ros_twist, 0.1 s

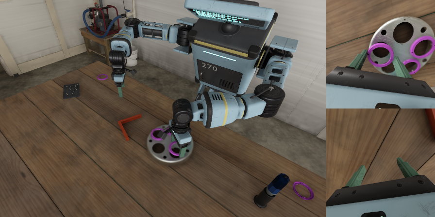R 441 -441 78, 0 1 -100, 80 60 1, 90. L 604 39 79, 0 1 -100, -58 -81 -1, 74. Base. Camera 1039 225 713, -63 -39 -67, -56 83 4

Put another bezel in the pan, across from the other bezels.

right_twist: {linear: {x: -0.073, y: -0.213, z: -0.009}, angular: {x: 0.01, y: 0.00, z: -0.57}}
right_gripper: {position: 0.090}
left_twist: {linear: {x: 0.002, y: -0.004, z: -0.050}, angular: {x: 0.01, y: 0.01, z: -0.04}}
left_gripper: {position: 0.065}
cmd_vel: {linear: {x: 0.000, y: 0.000}, angular: {z: 0.00}}
